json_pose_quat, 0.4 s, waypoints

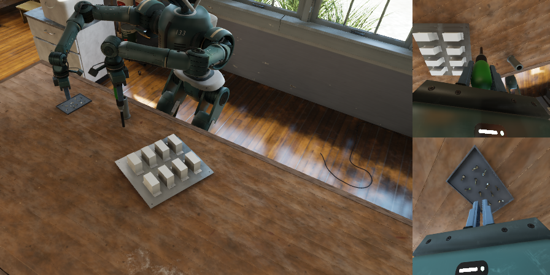R 503 -348 51, 0 0 -100, 44 90 0, 8. L 504 92 284, 0 0 -100, -42 -91 0, 35. Base. Camera 1137 1023 1091, -58 -44 -68, -65 76 5
{"right": {"position": [0.503, -0.348, 0.051], "rotation": [0.002, -0.224, -0.974, 0.002], "gripper": 0.008}, "left": {"position": [0.504, 0.092, 0.284], "rotation": [0.001, -0.977, 0.212, 0.002], "gripper": 0.035}, "base": [0.000, 0.000, 0.000]}

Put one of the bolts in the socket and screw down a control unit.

{"right": {"position": [0.500, -0.345, 0.013], "rotation": [-0.001, -0.212, -0.977, 0.001], "gripper": 0.009}, "left": {"position": [0.503, 0.091, 0.286], "rotation": [0.000, -0.977, 0.213, 0.001], "gripper": 0.000}}
